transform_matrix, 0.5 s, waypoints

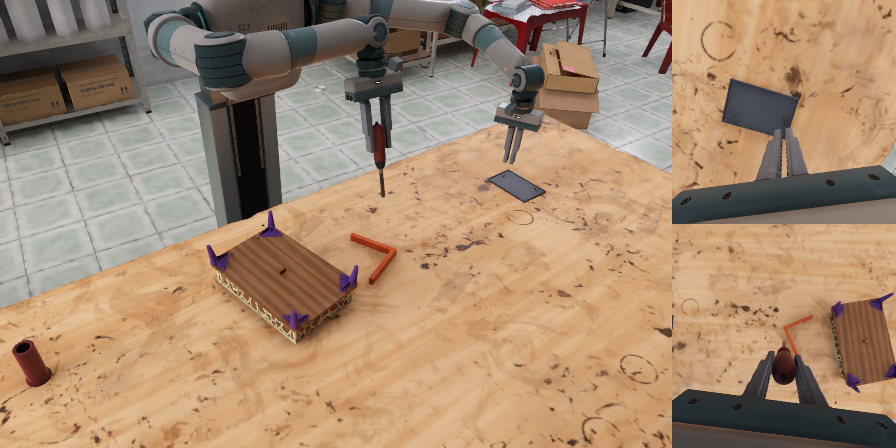R 570 69 1039, 24 -2 -97, -10 -99 0, 35. L 564 591 821, 0 0 -100, -90 -43 0, 8. Base. Camera 1458 -644 1684, -66 44 -62, 55 83 0
right matrix: 0.964 -0.102 0.244 0.570 -0.100 -0.995 -0.022 0.069 0.245 -0.003 -0.970 1.039; gripper: 0.035
left matrix: 0.429 -0.903 0.000 0.564 -0.903 -0.429 -0.004 0.591 0.004 0.002 -1.000 0.821; gripper: 0.008
base: 0.000 0.000 0.000

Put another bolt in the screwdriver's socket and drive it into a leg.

right matrix: 0.973 -0.002 0.232 0.567 -0.002 -1.000 -0.001 0.074 0.232 0.000 -0.973 1.022; gripper: 0.000
left matrix: 0.102 -0.995 -0.003 0.565 -0.995 -0.102 -0.006 0.593 0.005 0.004 -1.000 0.818; gripper: 0.009
base: 0.000 0.000 0.001
